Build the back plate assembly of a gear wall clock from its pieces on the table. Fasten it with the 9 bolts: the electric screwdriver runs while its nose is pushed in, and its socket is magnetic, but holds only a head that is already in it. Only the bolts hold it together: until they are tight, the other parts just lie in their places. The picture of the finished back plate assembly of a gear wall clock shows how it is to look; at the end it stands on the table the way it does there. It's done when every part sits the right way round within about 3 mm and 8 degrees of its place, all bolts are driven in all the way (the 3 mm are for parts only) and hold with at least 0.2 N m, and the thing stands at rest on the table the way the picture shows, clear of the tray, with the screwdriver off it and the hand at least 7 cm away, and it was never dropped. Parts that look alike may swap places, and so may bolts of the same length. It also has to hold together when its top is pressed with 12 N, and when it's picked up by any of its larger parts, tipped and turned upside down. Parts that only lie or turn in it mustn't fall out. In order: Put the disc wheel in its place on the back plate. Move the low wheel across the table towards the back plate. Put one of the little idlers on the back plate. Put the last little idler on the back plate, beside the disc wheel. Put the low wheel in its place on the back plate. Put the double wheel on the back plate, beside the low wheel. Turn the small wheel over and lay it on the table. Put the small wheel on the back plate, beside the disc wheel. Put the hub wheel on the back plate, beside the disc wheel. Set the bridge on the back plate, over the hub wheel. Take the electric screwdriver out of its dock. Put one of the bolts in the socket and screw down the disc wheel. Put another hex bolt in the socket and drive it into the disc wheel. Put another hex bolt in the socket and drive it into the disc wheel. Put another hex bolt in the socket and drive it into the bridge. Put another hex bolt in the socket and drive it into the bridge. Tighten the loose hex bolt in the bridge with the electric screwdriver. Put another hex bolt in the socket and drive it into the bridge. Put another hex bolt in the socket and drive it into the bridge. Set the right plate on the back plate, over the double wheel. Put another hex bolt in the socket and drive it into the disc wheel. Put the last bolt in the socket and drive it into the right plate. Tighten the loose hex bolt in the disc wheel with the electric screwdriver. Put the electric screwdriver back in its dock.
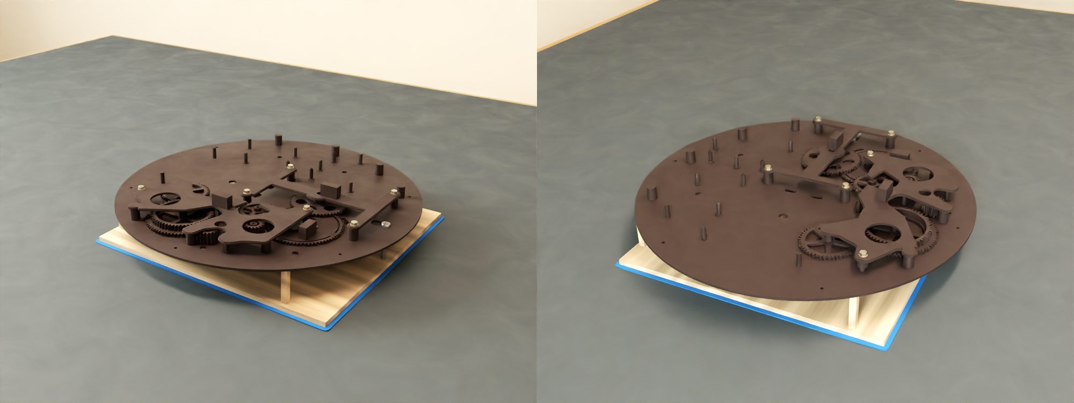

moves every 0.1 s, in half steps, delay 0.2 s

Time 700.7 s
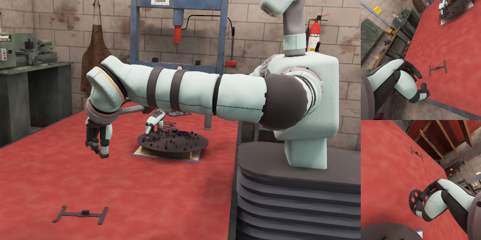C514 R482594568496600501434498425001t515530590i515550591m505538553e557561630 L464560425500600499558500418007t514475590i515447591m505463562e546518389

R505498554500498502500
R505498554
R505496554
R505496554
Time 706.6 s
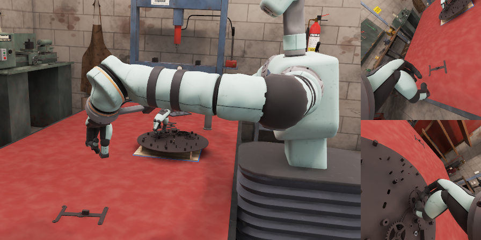C514 R485603613494600501438497422001t515530590i515549591m505538553e573558640 L464560426500600499558500418007t514475590i515447591m505463562e546518389

R502498498512498502500
R501498496518500501500
R501498496520500501500e493500497
R502498498516500501500
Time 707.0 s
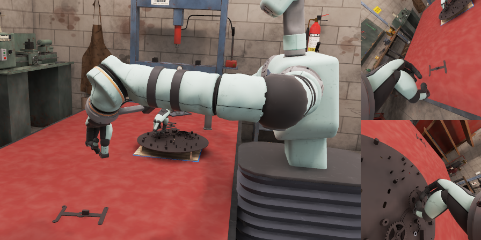C514 R485603613493599507439501421001t515530590i515549591m505538553e572557641 L464560426500600499558500418007t514475590i515447591m505463562e546518389

R502498500509500503500
hold
hold
hold
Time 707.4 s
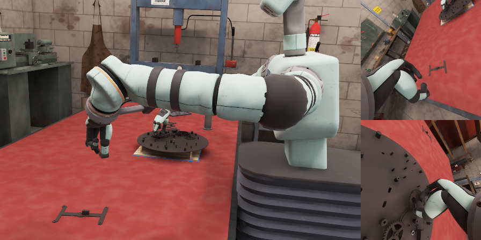C514 R485603613492598517439509422001t515530590i515549591m505538553e572557640 L464560426500600499558500418007t514475590i515447591m505463562e546518389

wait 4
R502500500
hold
R502500500
R502500500
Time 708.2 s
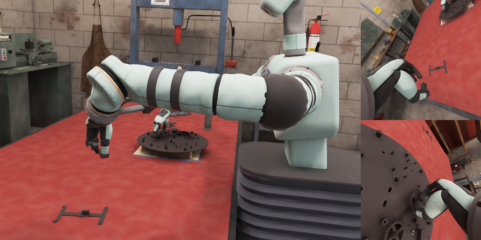C514 R485604613492598517439508422001t515530590i515549591m505538553e572558640 L464560426500600499558500418007t514475590i515447591m505463562e546518389

hold
R502498502
hold
R502500502
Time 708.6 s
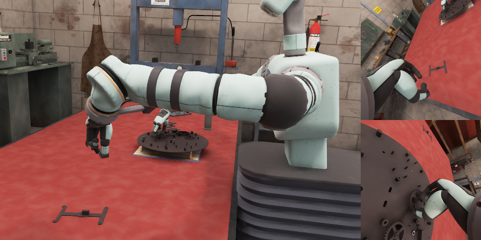C514 R485604612492598517439508422001t515530590i515549591m505538553e572558640 L464560426500600499558500418007t514475590i515447591m505463562e546518389

R503500504
R503500504
R503500504496500503500
R504498501493500505500
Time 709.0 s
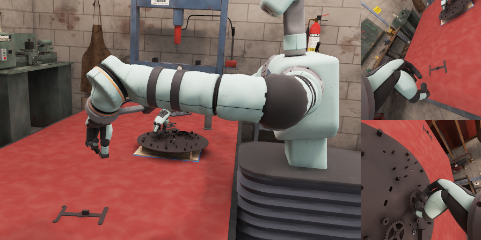C514 R485605613492598517439508422001t515530590i515549591m505538553e572558640 L464560426500600499558500418007t514475590i515447591m505463562e546518389

R504498501493500505500
R502500502493500505500
R502498502493500505500
R502498500495500505500
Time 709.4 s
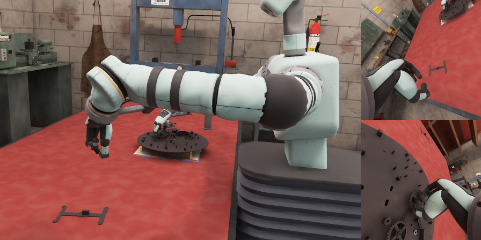C514 R485605613488599512438502421001t515530590i515549591m505538553e574559640 L464560426500600499558500418007t514475590i515447591m505463562e546518389

R502498500495500505500i501495497
hold
R502498500498500502500
hold
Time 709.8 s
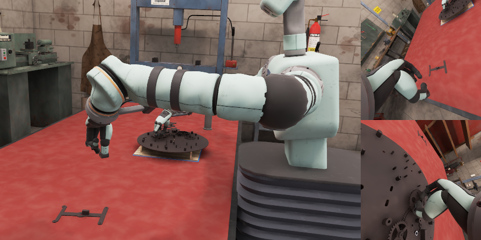C514 R485605613485599508438497421001t515530590i516549591m505538553e576561640 L464560426500600499558500418007t514475590i515447591m505463562e546518389

hold
hold
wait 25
R502498500502500500500
R502498500506500499500
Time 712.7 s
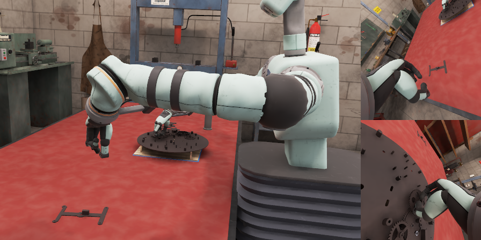C514 R485605613484598508438496421001t515530590i516549591m505538553e576561640 L464560426500600499558500418007t514475590i515447591m505463562e546518389

R502500500508500497500
R502502500506500497500
R502504500
R502504500
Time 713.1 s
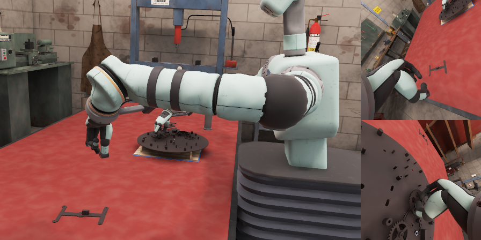C514 R485606613486598512438501421001t515530590i516549591m505538553e575560640 L464560426500600499558500418007t514475590i515447591m505463562e546518389

R502504500
hold
Rt501506497
R502498500t500505497i500496498
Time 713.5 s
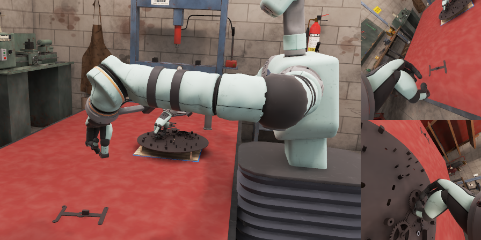C514 R485607613486598512438501421000t515531590i516549591m505538553e575561640 L464560426500600499558500418007t514475590i515447591m505463562e546518389

hold
hold
hold
hold
